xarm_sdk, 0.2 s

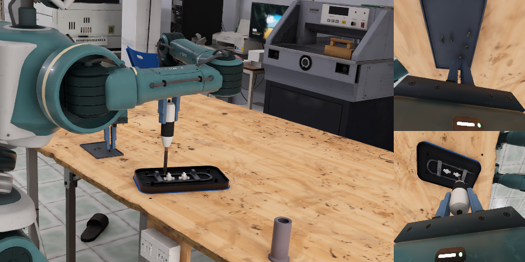R 437 -7 199, 0 1 -100, -99 -10 0, 37. L 443 298 29, -5 -16 -99, 95 -30 0, 8. Base. Camera -485 -1133 592, 65 71 -28, 75 -66 6
right.set_servo_cartesian([436.8, -7.0, 198.7, -179.8, 0.5, -84.0])
right.set_gripper_position(286)
left.set_servo_cartesian([443.5, 298.1, 28.7, -179.9, 9.9, 72.3])
left.set_gripper_position(60)
base.move(0.0, 0.0, 0.0)

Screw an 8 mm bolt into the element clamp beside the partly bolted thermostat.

right.set_servo_cartesian([436.7, -6.9, 199.9, -179.7, 0.5, -84.0])
right.set_gripper_position(1)
left.set_servo_cartesian([443.6, 299.1, 23.7, -179.9, 9.9, 71.8])
left.set_gripper_position(69)
base.move(0.0, -0.2, 0.0)
